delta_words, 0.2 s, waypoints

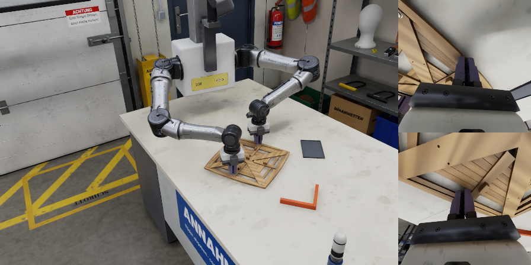R 89 869 1145, 0 100 0, 99 0 14, 5. L 235 869 1370, 0 100 0, 99 0 14, 5. Base. Camera 896, -3 51 86, 100 6 0

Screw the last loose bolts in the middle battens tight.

R right 1 ccw 1 open 5 L right 0 ccw 1 open 5 B500500500
